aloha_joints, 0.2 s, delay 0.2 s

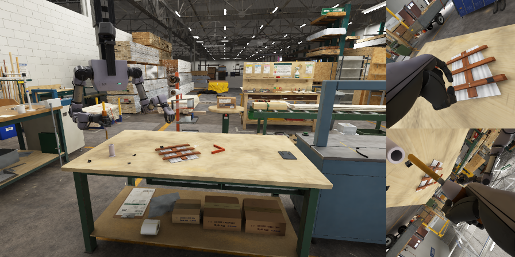R joints -20 12 107 -87 47 0, 424 -126 1022, 97 23 -8, -24 96 -13, 0, tips 35 63 103, 21 37 68, 5 36 68, -11 32 64, -25 30 61. L joints -3 13 120 4 -81 16, 450 339 968, 0 0 -100, -98 -18 0, 1, tips 15 -35 109, 22 -58 110, 5 -44 74, -11 -40 66, -27 -37 59. Torso joints 553. Base. Camera 2005 -431 1384, -81 53 -26, 55 84 0
[-0.048, 0.231, 2.101, 0.069, -1.418, 0.279, 0.01, 0.015, -0.035, 0.109, 0.022, -0.058, 0.110, 0.005, -0.044, 0.074, -0.011, -0.040, 0.066, -0.027, -0.037, 0.059, -0.350, 0.202, 1.876, -1.521, 0.820, 0.005, 0.00, 0.035, 0.063, 0.103, 0.021, 0.037, 0.068, 0.005, 0.036, 0.068, -0.011, 0.032, 0.064, -0.025, 0.030, 0.061, 0.553, 0.000, 0.000, 0.000]

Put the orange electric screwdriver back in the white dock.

[-0.049, 0.232, 2.101, 0.072, -1.417, 0.280, 0.01, 0.015, -0.035, 0.109, 0.022, -0.058, 0.110, 0.005, -0.044, 0.074, -0.011, -0.040, 0.066, -0.027, -0.037, 0.059, -0.258, 0.104, 1.700, -1.551, 0.870, -0.093, 0.00, 0.034, 0.065, 0.102, 0.020, 0.044, 0.058, 0.007, 0.045, 0.058, -0.009, 0.041, 0.053, -0.025, 0.039, 0.046, 0.553, 0.000, 0.000, 0.000]
